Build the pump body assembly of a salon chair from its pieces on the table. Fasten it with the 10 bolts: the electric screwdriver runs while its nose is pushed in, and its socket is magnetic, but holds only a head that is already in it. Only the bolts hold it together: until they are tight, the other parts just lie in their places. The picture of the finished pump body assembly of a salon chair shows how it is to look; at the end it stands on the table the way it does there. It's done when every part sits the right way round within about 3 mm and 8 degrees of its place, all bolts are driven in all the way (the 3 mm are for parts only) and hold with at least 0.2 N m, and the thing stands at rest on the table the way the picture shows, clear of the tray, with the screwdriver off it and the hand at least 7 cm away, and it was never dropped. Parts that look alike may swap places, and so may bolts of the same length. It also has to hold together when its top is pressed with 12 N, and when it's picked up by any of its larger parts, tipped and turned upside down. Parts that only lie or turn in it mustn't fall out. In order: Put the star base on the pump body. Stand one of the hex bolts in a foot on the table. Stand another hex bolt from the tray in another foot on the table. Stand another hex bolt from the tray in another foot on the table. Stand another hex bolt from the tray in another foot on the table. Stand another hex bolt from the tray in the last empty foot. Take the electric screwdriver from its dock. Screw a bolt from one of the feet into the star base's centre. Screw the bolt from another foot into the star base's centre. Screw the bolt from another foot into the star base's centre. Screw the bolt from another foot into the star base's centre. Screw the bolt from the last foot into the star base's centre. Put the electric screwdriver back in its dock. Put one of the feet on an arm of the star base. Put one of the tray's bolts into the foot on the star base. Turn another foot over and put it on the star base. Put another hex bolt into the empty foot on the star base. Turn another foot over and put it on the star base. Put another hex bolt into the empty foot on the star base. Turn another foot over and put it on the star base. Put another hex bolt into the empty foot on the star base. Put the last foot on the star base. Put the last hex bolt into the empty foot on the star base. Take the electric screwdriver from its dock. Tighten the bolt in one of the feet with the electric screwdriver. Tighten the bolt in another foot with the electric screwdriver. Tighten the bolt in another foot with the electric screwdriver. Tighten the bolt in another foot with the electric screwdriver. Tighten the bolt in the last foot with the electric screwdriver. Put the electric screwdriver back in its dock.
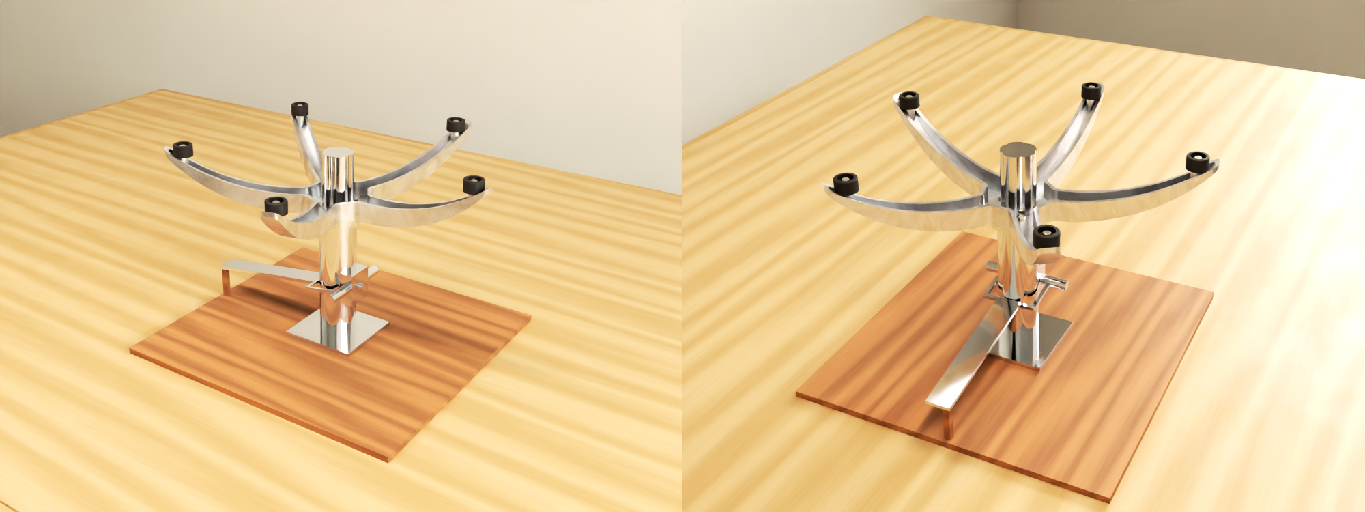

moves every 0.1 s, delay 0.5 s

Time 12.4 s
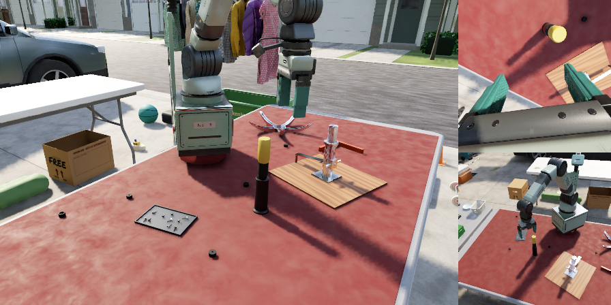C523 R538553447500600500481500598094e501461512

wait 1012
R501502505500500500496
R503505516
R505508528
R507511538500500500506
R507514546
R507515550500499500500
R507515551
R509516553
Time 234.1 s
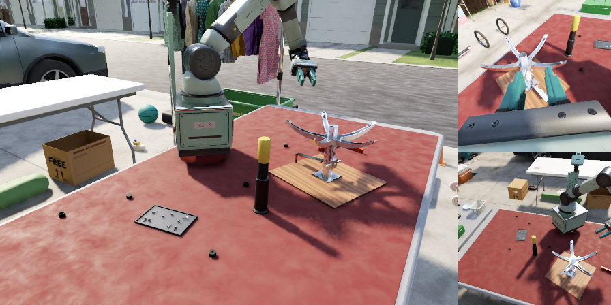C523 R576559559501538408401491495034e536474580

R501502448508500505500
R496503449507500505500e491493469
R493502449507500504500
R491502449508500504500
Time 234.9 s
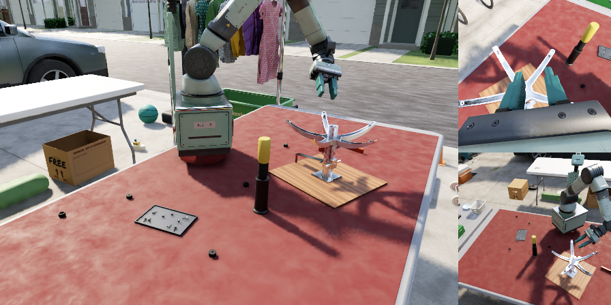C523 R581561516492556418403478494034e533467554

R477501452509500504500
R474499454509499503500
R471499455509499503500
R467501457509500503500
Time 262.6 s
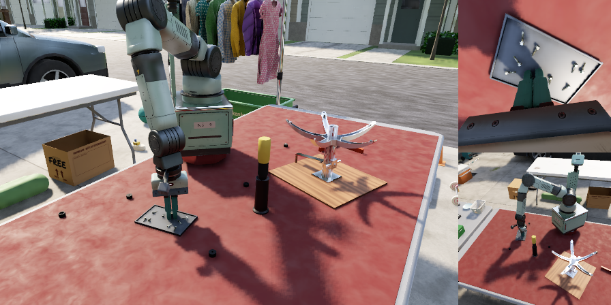C523 R460633449500600500402500480006e445499478

R510492506505515502500
R511493507506517502500
R512493507507518503500
R512493507507518504500
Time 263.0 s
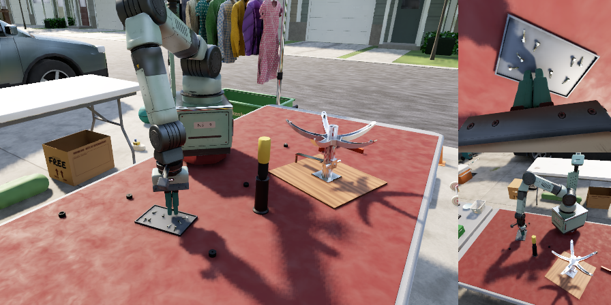C523 R461629450500600502401500485006e444497479

R512494507507518504500
R511495508507518504500
R511495508507518504500
R511495508507518504500
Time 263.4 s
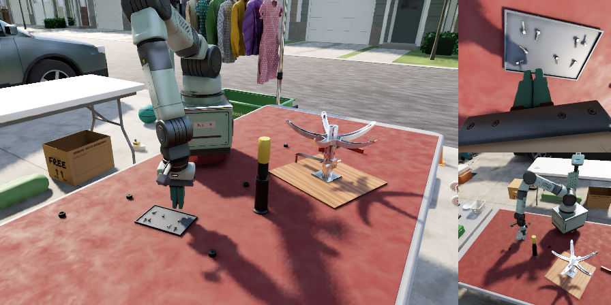C523 R465625453498600509400497508006e448494479

R511495508507518504500
R511495508507518505500
R510494508506518506500
R510495508506517506500
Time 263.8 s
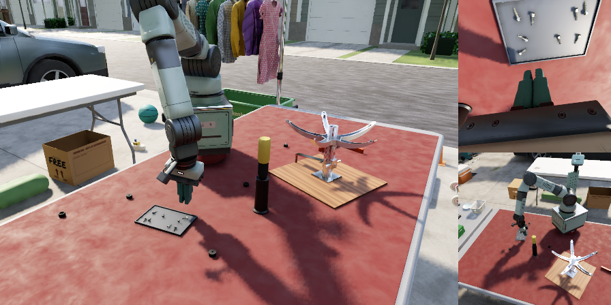C523 R470623456496598520406489533006e453493478

R510495508507518506500
R510496509507517506500
R510496509507517506500
R511496509507517507500
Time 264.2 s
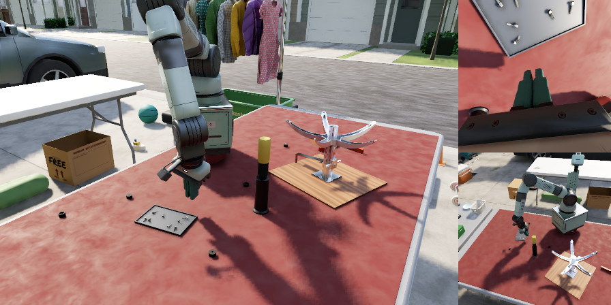C523 R475620459496595530419479554006e457494477

R511496509507517507500
R510496510507517507500
R509496510507517507500
R509496509507516508500
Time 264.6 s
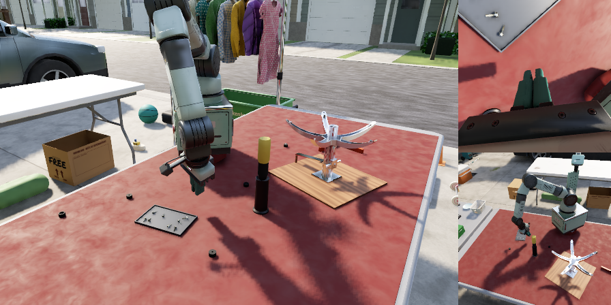C523 R479619463496592540437467570006e461494476

R509496509508516508500
R509497509508516508500
R509497509508516508500
R509498510508516509500
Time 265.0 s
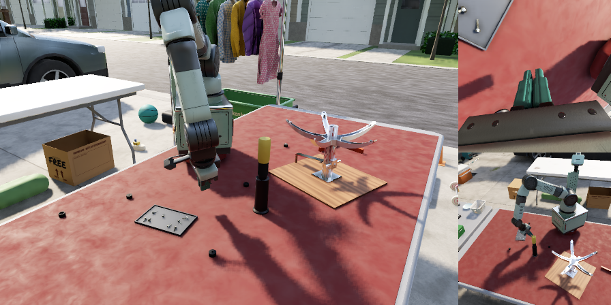C523 R483617467498587549460454579006e466495475

R509498510507516509500
R510498510508516509500
R509497510508516509500
R508497510508515510500
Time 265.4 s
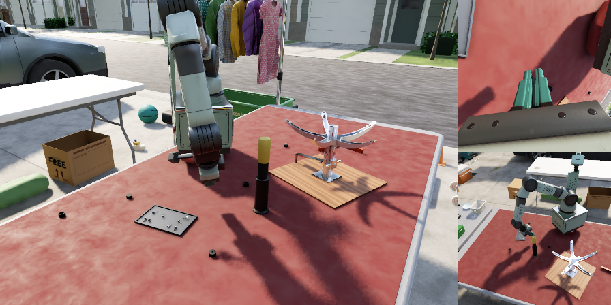C523 R486615471501581558485442580006e469497473

R508497510508515510500
R509498510509515510500
R509498509509514510500
R509499510509514510500
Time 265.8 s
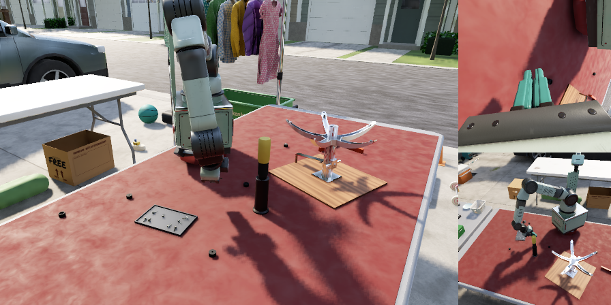C523 R490614475505575566511433574006e472499472

R508499510508514510500
R508499509508514510500
R508499509509513510500
R508500510510513511500e502508497
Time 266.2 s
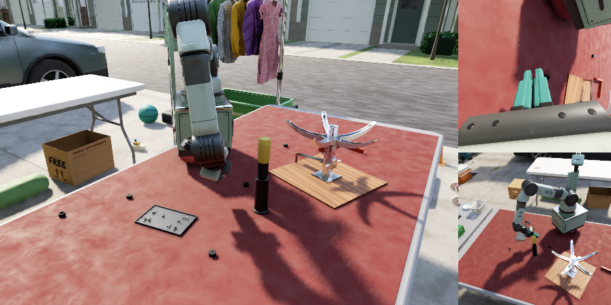C523 R494613479510568573536429561006e475501471

R509500510510513511500
R509500510509513511500
R508500510509513511500
R507500511510513511500
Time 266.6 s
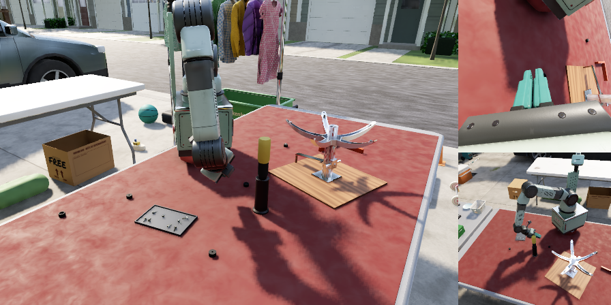C523 R497613483516560578557430543006e478503470

R507500511511513511500
R507501511510512511500
R507501510510512511500
R507502510511512511500
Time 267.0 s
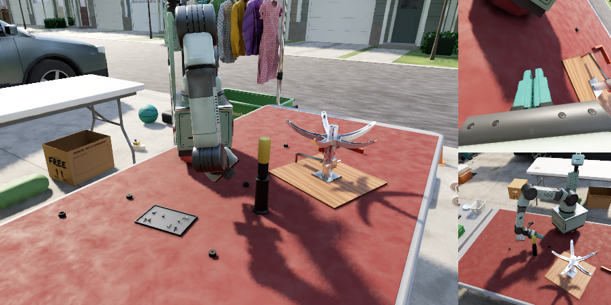C523 R501613487521553582574437521006e480506469

R507502510511512511500
R506502510511512511500
R506502510511512512500
R506502510512511511500
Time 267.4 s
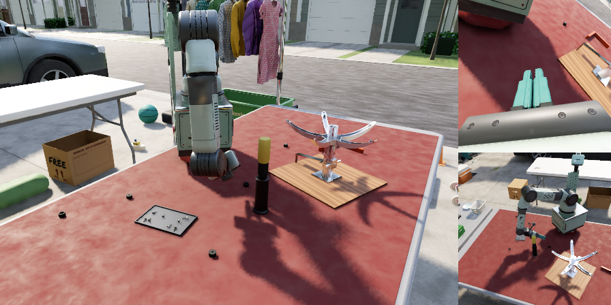C523 R503613492529545585586448498006e481509468

R506503510512511512500
R505504510512510511500
R505505509511510510500
R505507508510509509500
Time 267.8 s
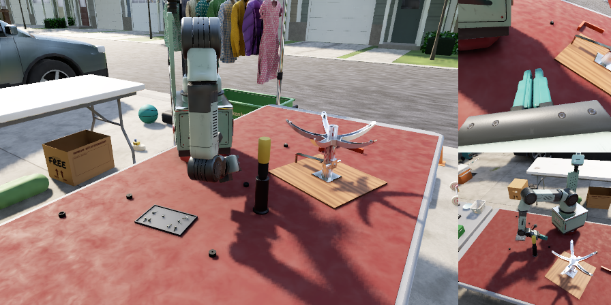C523 R506614496537537585591465476006e482513467

R504510507508507507500
R503513504505505505500
R501514502503503503500
R500514500
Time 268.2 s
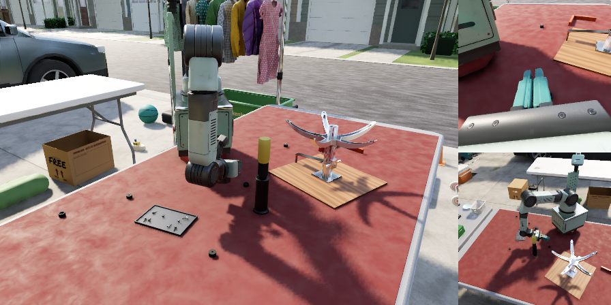C523 R508615500544529585590486458006e484517466

R500511500
R500508500
R500504500
hold
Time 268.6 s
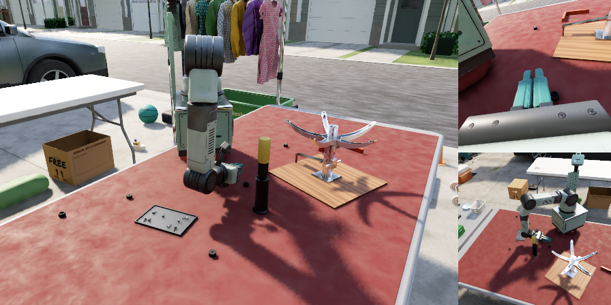C523 R510620503550525583586499449006e484523465

hold
hold
hold
hold
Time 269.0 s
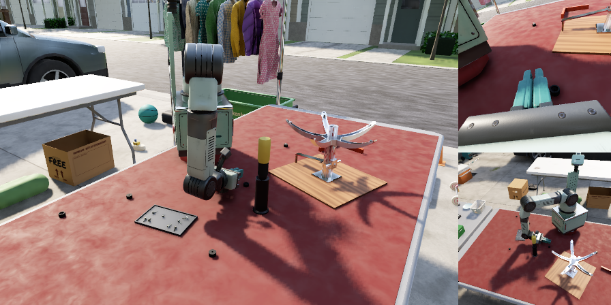C523 R510624503550525583586500448006e484528464

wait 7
R502500499
R503500498
R504500497
R504501497
R505501497
R505501497
R505500497
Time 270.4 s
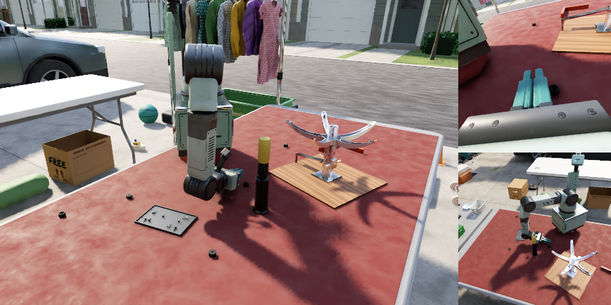C523 R510624502550525583586500448006e484528464

R505500497
R505500497
R505500497
R505500497
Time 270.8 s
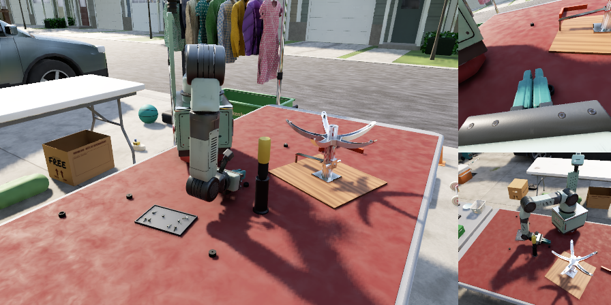C523 R512624501550525583586500449006e485529464

R504500497
R503501498
R503502498
R502502499
